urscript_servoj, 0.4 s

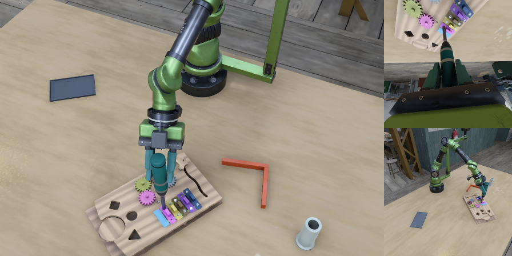R joints -54 23 -52 105 -125 -37 149, 501 116 190, 54 17 -83, -30 95 0, 37. Camera 936 397 993, -57 -26 -78, -42 91 0
servoj([-0.9390, 0.4050, -0.9056, 1.8329, -2.1878, -0.6490, 2.5961])
rq_move(155)

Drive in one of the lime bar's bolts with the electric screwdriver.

servoj([-0.9338, 0.4139, -0.8973, 1.8415, -2.1805, -0.6399, 2.5848])
rq_move(255)
